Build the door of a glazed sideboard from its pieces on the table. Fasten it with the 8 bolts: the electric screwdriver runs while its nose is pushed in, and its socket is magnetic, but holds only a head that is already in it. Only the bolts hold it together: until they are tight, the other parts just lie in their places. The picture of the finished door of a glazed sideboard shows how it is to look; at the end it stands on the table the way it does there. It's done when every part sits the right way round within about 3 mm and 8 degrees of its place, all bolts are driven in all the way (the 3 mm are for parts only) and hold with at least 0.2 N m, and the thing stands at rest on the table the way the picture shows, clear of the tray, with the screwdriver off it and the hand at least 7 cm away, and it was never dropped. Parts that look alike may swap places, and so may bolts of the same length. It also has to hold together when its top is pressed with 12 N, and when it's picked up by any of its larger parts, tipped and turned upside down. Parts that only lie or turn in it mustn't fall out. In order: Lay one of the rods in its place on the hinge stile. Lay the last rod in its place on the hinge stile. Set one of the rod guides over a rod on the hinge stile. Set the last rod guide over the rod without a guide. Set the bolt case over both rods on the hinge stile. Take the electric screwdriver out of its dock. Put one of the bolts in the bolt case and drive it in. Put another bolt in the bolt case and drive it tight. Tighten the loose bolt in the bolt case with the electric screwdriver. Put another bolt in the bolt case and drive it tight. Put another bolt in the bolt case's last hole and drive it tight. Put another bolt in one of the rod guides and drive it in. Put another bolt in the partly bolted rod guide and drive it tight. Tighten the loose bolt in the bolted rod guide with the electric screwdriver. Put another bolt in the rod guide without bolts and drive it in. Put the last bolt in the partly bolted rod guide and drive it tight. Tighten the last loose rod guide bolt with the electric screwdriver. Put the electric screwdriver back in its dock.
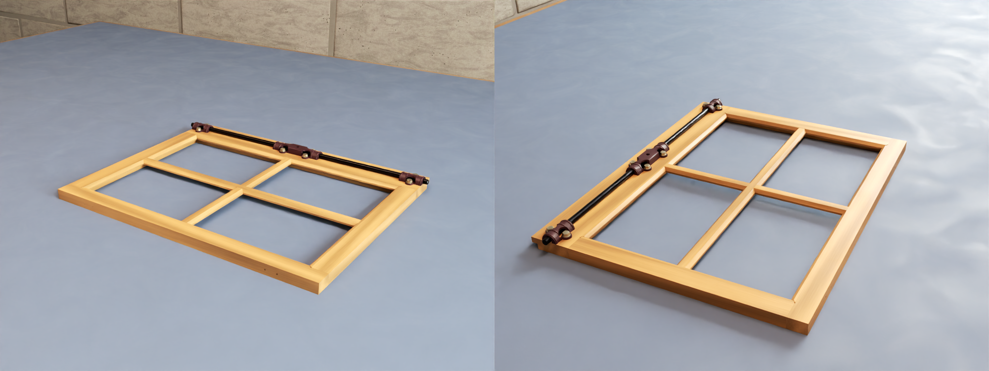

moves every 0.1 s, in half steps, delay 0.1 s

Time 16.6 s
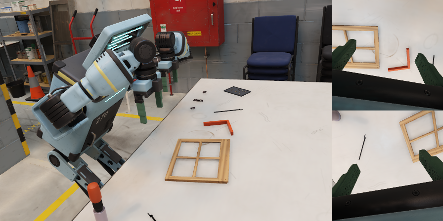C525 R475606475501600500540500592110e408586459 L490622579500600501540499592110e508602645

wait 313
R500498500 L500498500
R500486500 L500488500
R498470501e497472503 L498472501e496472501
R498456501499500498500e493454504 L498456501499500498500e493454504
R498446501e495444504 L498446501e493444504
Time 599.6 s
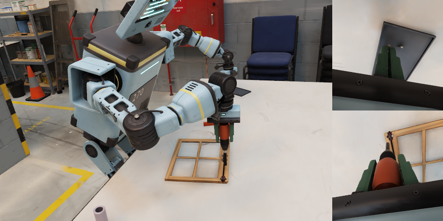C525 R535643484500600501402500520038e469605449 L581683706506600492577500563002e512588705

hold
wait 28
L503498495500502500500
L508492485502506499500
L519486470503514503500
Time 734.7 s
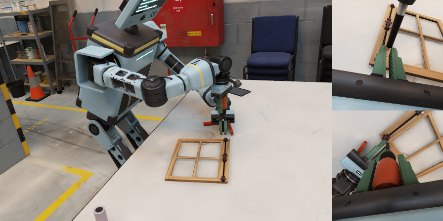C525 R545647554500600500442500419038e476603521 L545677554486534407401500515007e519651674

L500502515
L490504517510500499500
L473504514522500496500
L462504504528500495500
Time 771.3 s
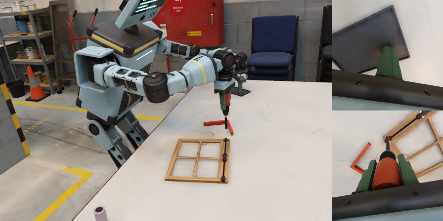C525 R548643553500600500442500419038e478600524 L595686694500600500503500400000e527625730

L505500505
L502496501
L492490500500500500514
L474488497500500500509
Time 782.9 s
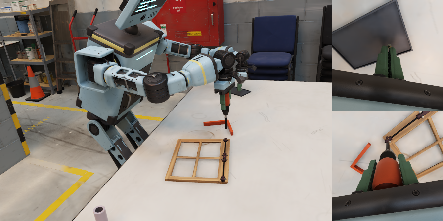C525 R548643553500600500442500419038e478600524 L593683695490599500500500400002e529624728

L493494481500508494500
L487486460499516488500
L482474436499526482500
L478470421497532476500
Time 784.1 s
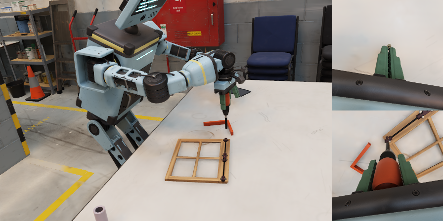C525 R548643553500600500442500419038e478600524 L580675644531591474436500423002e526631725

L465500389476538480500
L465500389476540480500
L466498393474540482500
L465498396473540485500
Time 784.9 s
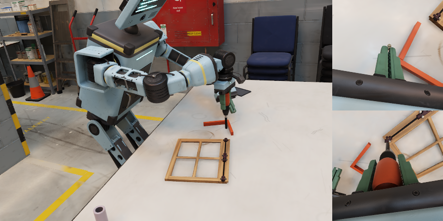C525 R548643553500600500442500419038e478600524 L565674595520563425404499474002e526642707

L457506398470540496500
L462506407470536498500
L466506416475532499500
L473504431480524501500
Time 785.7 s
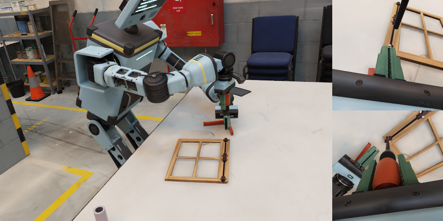C525 R548643553500600500442500419038e478600524 L551676561486535407401500514002e522648679

L495508466
L496506470500500500500
L496504478
L497502488
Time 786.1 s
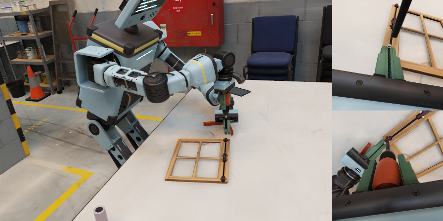C525 R548643553500600500442500419038e478600524 L549677554486534407401500515002e521648672

hold
L500500500
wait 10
R500500500
R504504499
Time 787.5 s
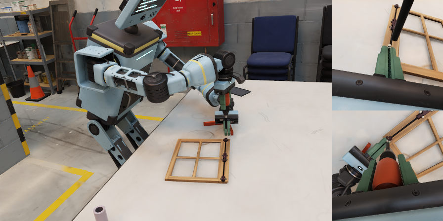C525 R548643553500600500442500419038e478600524 L549678553486534407401500515002e521648672

R505506496
R504508499
R502508499
R502506499
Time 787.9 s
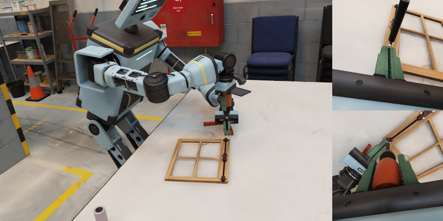C525 R549645553500600500442500419038e478601524 L549678553486534407401500515002e521648672

R499504498
R500506500
R500506500
hold
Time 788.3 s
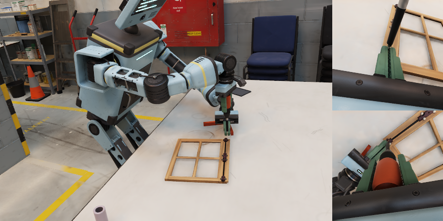C525 R550646553500600500442500419038e478602524 L549678553486534407401500515002e521648672

R498500499
R498500499
R500502500
R500498500
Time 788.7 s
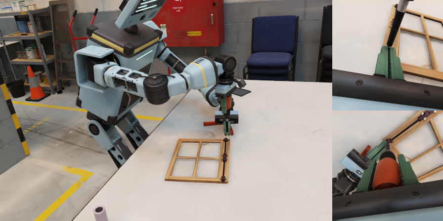C525 R549647552500600500442500419038e478602524 L549678553486534407401500515002e521648672

hold
hold
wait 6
R501498502
R499496502
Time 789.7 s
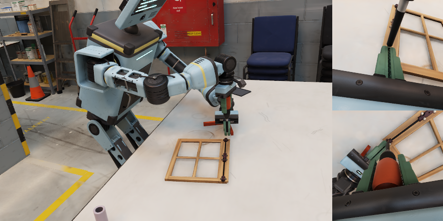C525 R549647552500600500442500419038e478602524 L549678553486534407401500515002e521648671

hold
R500496500
hold
hold
R500500500
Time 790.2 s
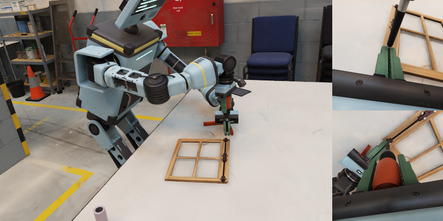C525 R549647553500600500442500419038e478602524 L549678553486534407401500515002e521648671

R500502500
R500502500
R500502500
R501504502
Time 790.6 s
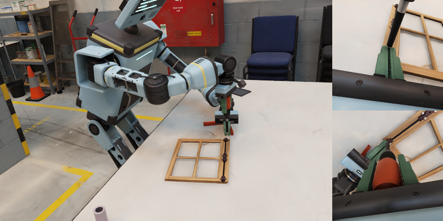C525 R549647553500600500442500419038e478602524 L549678553486534407401500515002e521648671

R500498500
hold
hold
hold
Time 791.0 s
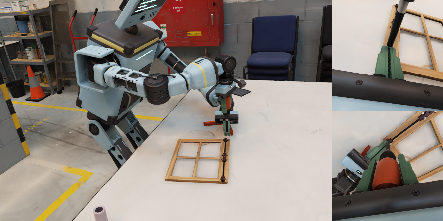C525 R549647553500600500442500419038e478602524 L549678553486534407401500515002e521648671

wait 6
R500498500500512500500
R500498500500528500500
R500500500500534500500
R500500500500536500500
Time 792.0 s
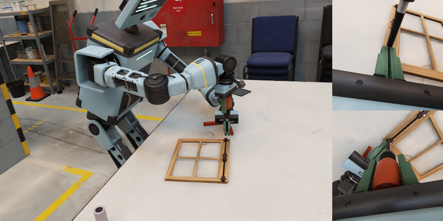C525 R549647553500600500431500427038e478602524 L549678553486534407401500515002e521648671

R500500500500538500500
R500498500500538500500
R500498500499536498500
R500498500500536500500
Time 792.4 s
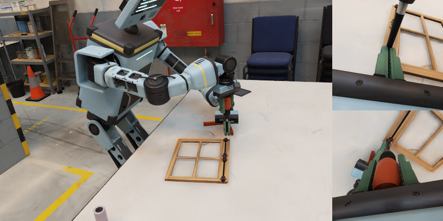C525 R549647553500600500414500450038e478603524 L549677553486534407401500515002e521648671

R500500500500538500500
R500500500500538500500
R498500501500536500500
R498500501500536500500
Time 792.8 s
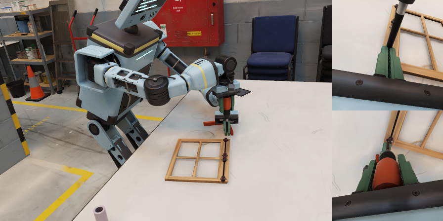C525 R549647553499600501403500477038e478604525 L549678553486534407401500515002e521648672

R500500500500536500500
R500500500500536500500
R500500500498538501500
R498500501498536501500
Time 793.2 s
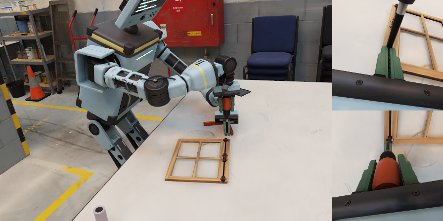C525 R549648553500600501400500505038e478605525 L549678553486535407401500515002e521648671

R498500501500524500500
R500500500500510500500
hold
hold
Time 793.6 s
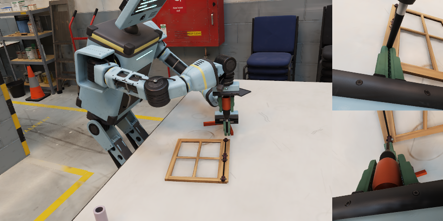C525 R549648553499600500402499520038e478605525 L549678553486535407401500515002e521648671

hold
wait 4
R498498501
hold
hold
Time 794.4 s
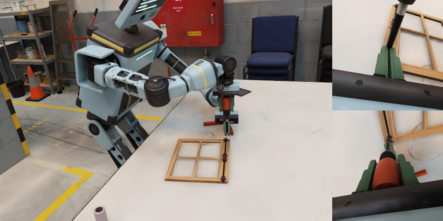C525 R549648553500600500402500520038e478605525 L549678553486534407401500515002e521648671

hold
R499500498
R502500499
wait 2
R501498502
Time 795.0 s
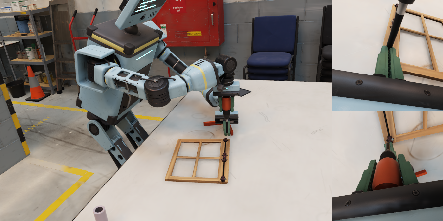C525 R549648553499600500402499520038e479605525 L549678553486535407401500515002e521648671

hold
hold
R498500501500492500500
R498500501500476500500
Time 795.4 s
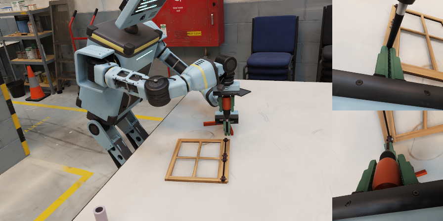C525 R549648553499600500402499519038e479605525 L549678553486534407401500515002e521648671

R500500500502466499500
R500498500502464499500
R500498500500462500500
R500498500500462500500
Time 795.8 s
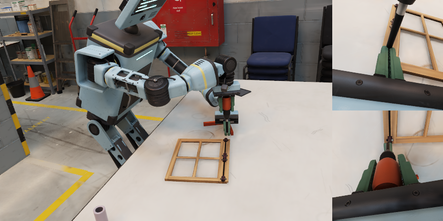C525 R549648553500600500400500494038e478604525 L549678553486534407401500515002e521648672

R500500500500464500500
R500500500500464500500
R500500500500464500500
R500500500500462500500
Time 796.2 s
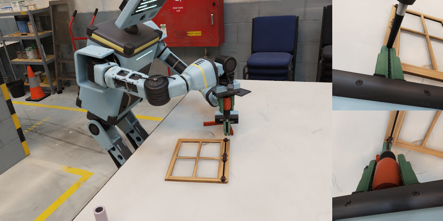C525 R549648553499600500406499465038e478603525 L549678553486534407401500515002e521648671

R500500500500462500500
R500500500500464500500
R500498500500464500500
R500500500500464500500
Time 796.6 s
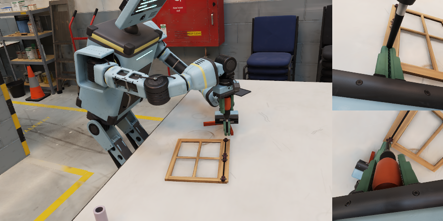C525 R549648553499600500420499440038e478603525 L549678553486535407401500515002e521648671

R500500500500464500500
R500498500500462500500
R500498500499472498500
R500498500499488498500
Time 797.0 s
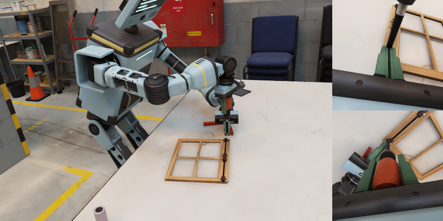C525 R549648553500600500440500420038e478602524 L549678553486534407401500515002e521648671

hold
R502500499500500500500
hold
hold
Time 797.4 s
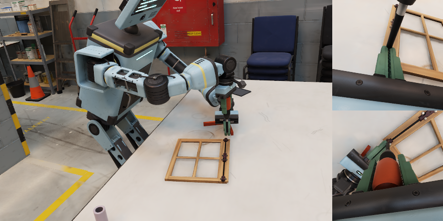C525 R550648553499600500442500419038e478602524 L549678553486535407401500515002e521648671

R501498502
hold
hold
L500500500500500500514
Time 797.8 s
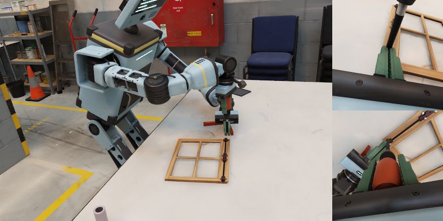C525 R550648553499600500442499419038e479602525 L549678553486534407401500515002e521648671

L500500500500500500507
hold
hold
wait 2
L499500502
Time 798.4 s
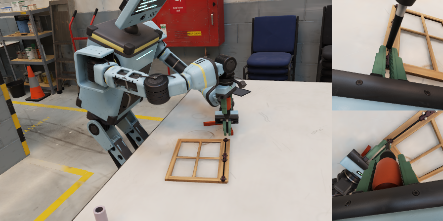C525 R550648553500600500442500419038e478602524 L549678553486534407401500515008e521648671

L501502510
L497504518504500499500
L476506517516500498500
L453506509524500497500
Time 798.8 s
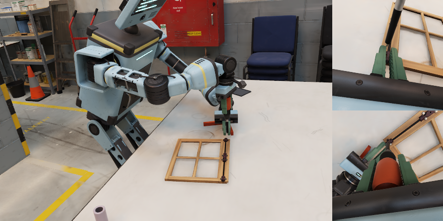C525 R550648553500600500442500419038e478602524 L547679556486540409401500515008e523647675

L445510503526500497500
R499500498 L450510499526500495500
R498510499 L466512499518498497500
R496518501 L481514499510498499500
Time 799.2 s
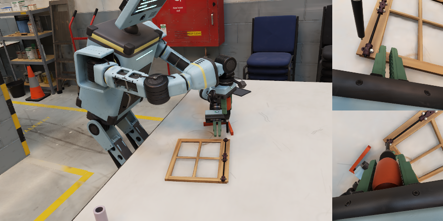C525 R549649553500600500442500419038e478603524 L537681556489555417401500514008e527642677

R498520501 L490514501506500500500
R499514498 L496510499
hold
R500500500
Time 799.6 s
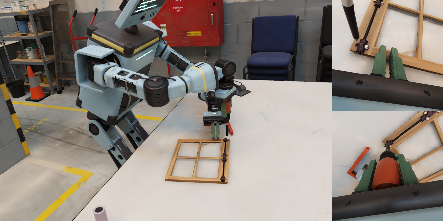C525 R549652552500600500442500419038e478604524 L536683556489557419401500514008e527643676

hold
hold
hold
hold
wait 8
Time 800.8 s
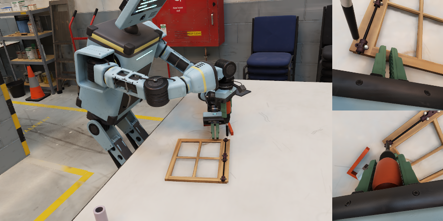C525 R549652553500600500442500419038e478604524 L536683556489557419401500514008e527643676

hold
hold
hold
hold
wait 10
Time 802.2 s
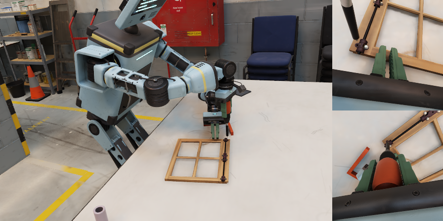C525 R549652553500600500442500419038e478604524 L536683556489557419401500514008e527643676

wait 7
R498500501
R501504502
R501506502
R502508501
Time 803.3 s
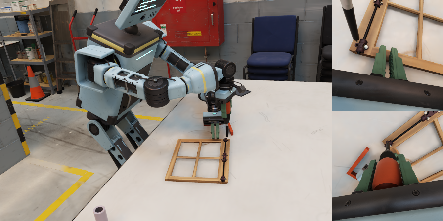C525 R549653553500600500442500419038e478605524 L536683556489557419401500514008e527643676

R502508501
R500508500
R498506501
hold
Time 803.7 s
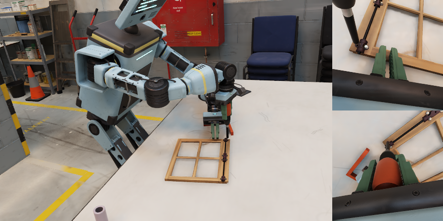C525 R549656553500600500442500419038e478606525 L536683556489557419401500514008e527643676

R501502502
R501502502
R500504500
R500498500
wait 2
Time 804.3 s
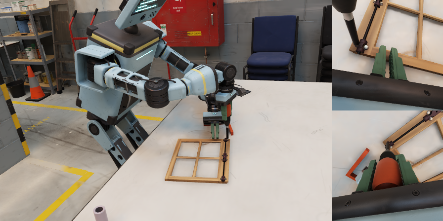C525 R550656553500600500442500419038e478606525 L536683556489557419401500514008e527643676

hold
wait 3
L500504500
L500508500
L500510500
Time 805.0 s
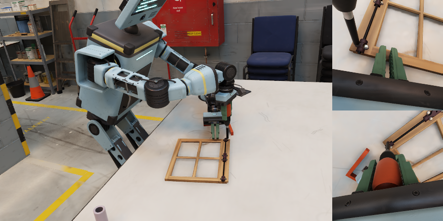C525 R550656553500600500442500419038e478606525 L536684556489557419401500514008e527643675

hold
L499512502
hold
hold
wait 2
